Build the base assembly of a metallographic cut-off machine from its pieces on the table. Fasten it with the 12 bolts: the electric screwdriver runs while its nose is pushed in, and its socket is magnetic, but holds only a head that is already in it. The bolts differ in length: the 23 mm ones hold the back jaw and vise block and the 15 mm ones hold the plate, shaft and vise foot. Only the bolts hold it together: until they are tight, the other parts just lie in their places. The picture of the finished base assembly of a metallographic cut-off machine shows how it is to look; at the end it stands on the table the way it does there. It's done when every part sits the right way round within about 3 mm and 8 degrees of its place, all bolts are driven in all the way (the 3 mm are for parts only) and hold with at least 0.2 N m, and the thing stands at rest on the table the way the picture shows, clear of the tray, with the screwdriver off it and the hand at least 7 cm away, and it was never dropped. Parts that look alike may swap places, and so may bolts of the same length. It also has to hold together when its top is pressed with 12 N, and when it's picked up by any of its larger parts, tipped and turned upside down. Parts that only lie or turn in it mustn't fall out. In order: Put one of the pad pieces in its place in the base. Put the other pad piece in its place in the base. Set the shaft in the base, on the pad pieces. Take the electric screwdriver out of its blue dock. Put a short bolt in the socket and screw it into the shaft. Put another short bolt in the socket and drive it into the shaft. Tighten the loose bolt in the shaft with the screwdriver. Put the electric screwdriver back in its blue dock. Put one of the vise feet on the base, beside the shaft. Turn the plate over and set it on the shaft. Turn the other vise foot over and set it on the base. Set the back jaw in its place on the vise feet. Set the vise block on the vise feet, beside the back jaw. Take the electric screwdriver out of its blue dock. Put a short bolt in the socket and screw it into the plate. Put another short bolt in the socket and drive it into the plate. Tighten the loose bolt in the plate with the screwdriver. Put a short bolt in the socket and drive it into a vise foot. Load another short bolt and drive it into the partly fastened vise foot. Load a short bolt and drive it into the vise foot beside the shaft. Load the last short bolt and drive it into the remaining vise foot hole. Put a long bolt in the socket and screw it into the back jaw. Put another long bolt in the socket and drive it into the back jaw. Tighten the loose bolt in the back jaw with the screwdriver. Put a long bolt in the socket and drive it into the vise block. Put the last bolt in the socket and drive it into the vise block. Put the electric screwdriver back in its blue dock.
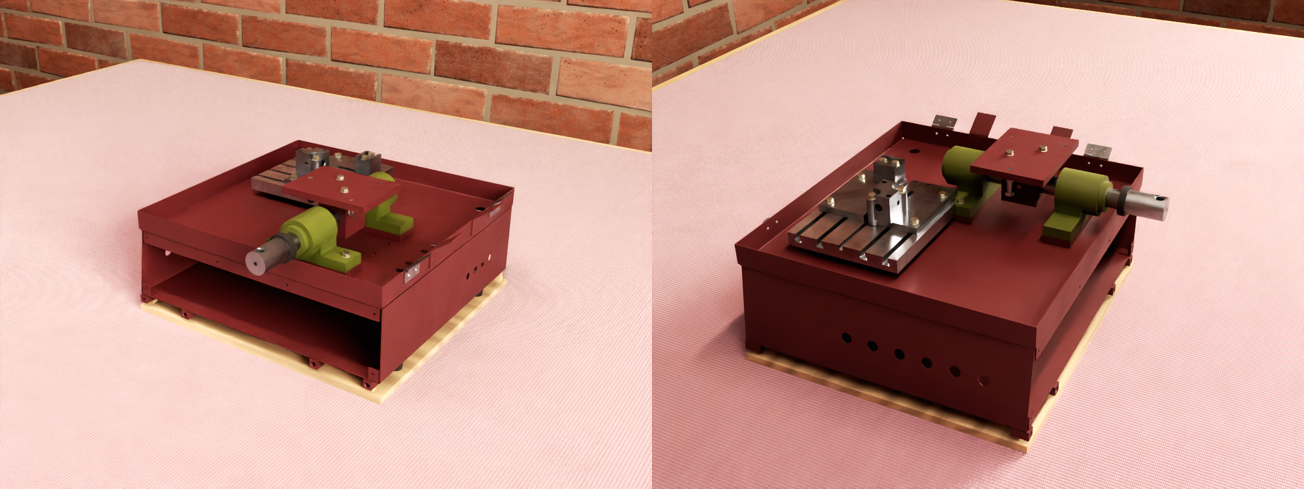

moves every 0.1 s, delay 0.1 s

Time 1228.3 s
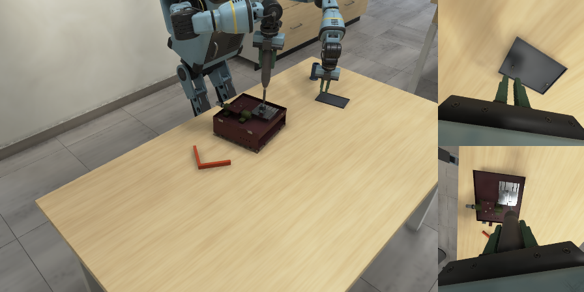C539 R543674586500600500596500473036e467632585 L626746659499600500596501473013e625648724

L500500501
hold
hold
hold
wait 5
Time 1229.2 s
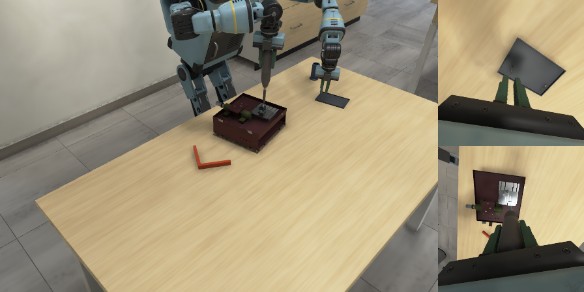C539 R543674586500600500596500473036e467632585 L626746659500600500597500475013e624648723

hold
hold
hold
hold
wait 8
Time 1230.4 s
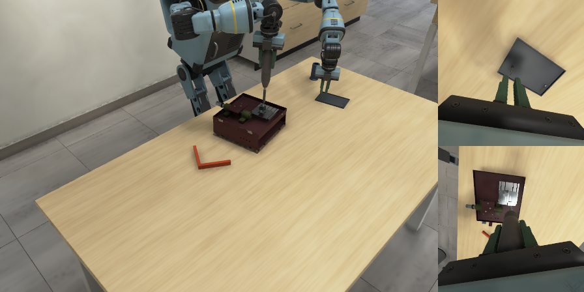C539 R543674586500600500596500473036e467632585 L626746659500600500597500475013e624648723

hold
hold
hold
hold
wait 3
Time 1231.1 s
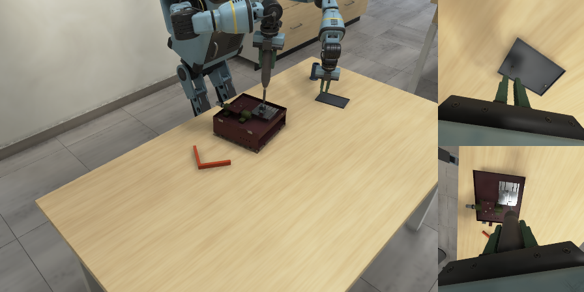C539 R543674586500600500596500473036e467632585 L626746659500600500597500475013e624648723

hold
hold
hold
hold
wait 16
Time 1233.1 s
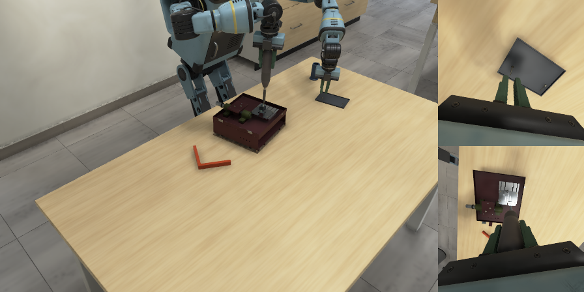C539 R543674586500600500596500473036e467632585 L626746659500600500597500475013e624648723

hold
hold
hold
hold
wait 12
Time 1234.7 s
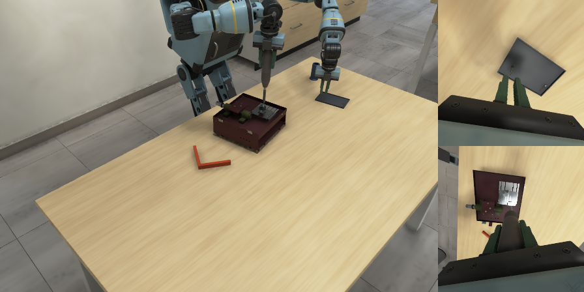C539 R543674586500600500596500473036e467632585 L626746659500600500597500475013e624648723

hold
hold
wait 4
L500500500500500500503
R500500500 L500506501
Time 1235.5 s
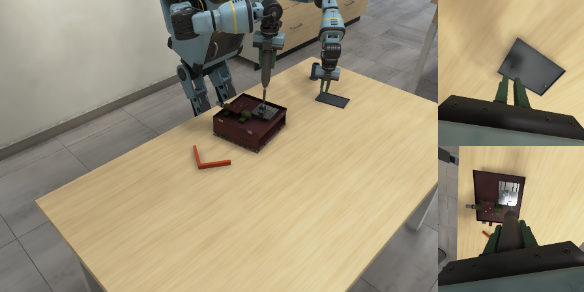C539 R543674586500600500596500473036e467632585 L626746659500600500597500475013e624648723

R500502500 L501517503500500500494
R500505500 L501521503
R500507500 L501518502
R500508500 L500513500
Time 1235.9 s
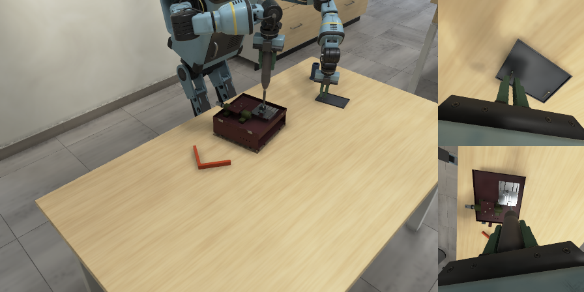C539 R543676586500600500596500473036e467632585 L627753660499600501597501475010e624652723

R501508500 L499509500
R501506500 L500505500
R501504500 L500503501500500500503
R500502500e499498500 L499502501500500500503
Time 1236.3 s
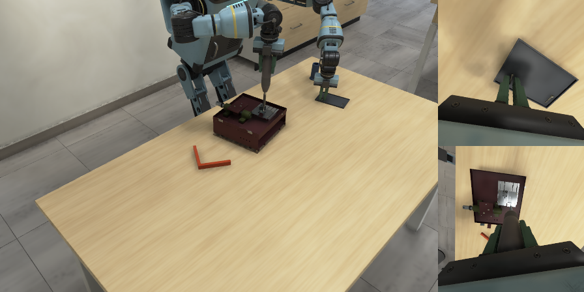C539 R544680586500600500596500473036e467634585 L627756660500600501597500475010e623655722

R500502501 L499501501500500500487
R500502501
R500500500 L500500500
R500500500
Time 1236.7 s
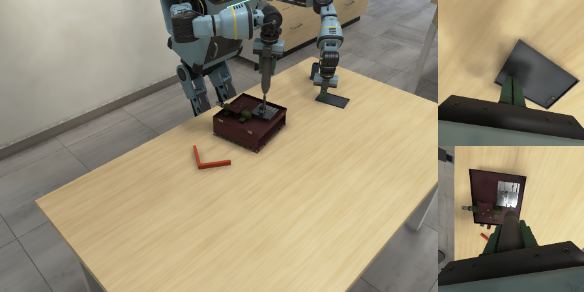C539 R544681586500600500596500473036e467634585 L627757660500600500597500475001e624655722

hold
R500499500
R500500500
hold
